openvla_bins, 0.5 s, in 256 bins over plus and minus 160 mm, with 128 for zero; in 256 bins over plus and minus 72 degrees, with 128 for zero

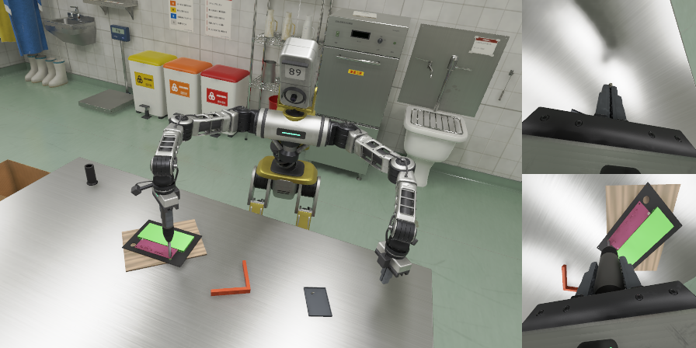R -314 151 1189, -8 84 53, -55 -48 68, 38. L 405 344 1170, -8 84 54, 34 53 -78, 2. Base. Camera 986, 9 -84 -53

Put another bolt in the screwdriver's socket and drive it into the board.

128 128 128 128 128 128 64 128 128 128 128 128 128 2 128 128 128
